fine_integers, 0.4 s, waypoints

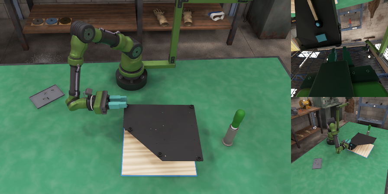R 294 -43 154, 10 99 10, -99 11 0, 23. Camera 1041 -29 1005, -67 7 -74, 8 100 3
29374,-4283,15394,-10640,11829,11720,2307

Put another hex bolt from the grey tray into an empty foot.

28221,-9157,16124,-11860,13049,11038,2307
